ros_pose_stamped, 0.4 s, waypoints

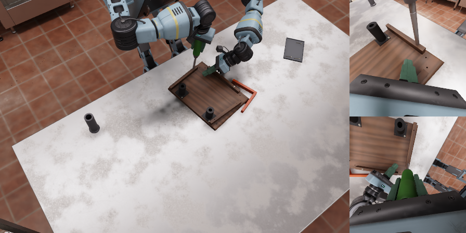R 450 -77 956, -7 0 -100, -84 -54 7, 33. L 494 -48 794, -35 -71 -61, -68 64 -35, 0. Base. Camera 1118 -695 1961, -39 29 -88, 59 81 1
right_pose: {position: {x: 0.4501, y: -0.0766, z: 0.9561}, orientation: {x: 0.877, y: -0.480, z: -0.032, w: 0.020}}
right_gripper: {position: 0.0330}
left_pose: {position: {x: 0.4941, y: -0.0482, z: 0.7940}, orientation: {x: 0.288, y: -0.850, z: 0.310, w: 0.313}}
left_gripper: {position: 0.0000}
base: {forward: 0.0000, left: 0.0000, turn_left: 0.000}

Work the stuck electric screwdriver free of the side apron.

right_pose: {position: {x: 0.4525, y: -0.0759, z: 0.9704}, orientation: {x: 0.875, y: -0.481, z: -0.039, w: 0.028}}
right_gripper: {position: 0.0235}
left_pose: {position: {x: 0.4911, y: -0.0432, z: 0.7689}, orientation: {x: 0.296, y: -0.857, z: 0.292, w: 0.303}}
left_gripper: {position: 0.0002}
